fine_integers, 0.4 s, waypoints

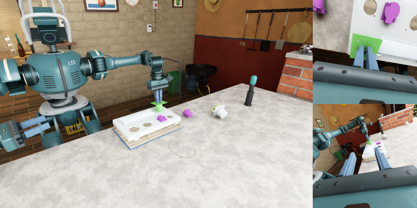R 490 -134 199, -11 99 8, 99 12 -8, 48. L 428 414 115, 13 -3 -99, -1 -100 3, 8. Base. Camera 1171 -115 530, -74 51 -43, 57 82 -1
48970,-13388,19916,-11047,-11457,-11024,4777,42809,41386,11500,31096,-94,1953,803,0,0,0

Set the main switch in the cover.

48978,-13392,19910,-11026,-11460,-11044,4777,43479,41302,11021,31165,-68,359,23,-7,20,1
